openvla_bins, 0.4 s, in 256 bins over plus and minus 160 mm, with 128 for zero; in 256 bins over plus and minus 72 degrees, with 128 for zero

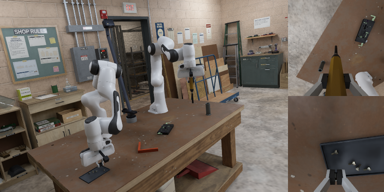R -256 400 1215, 14 96 22, -76 25 -60, 3. L 363 -115 1598, 13 97 22, -98 9 19, 28. Camera 643, -13 -97 -21

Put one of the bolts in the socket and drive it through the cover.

157 93 152 148 144 123 17 70 146 88 128 128 128 0
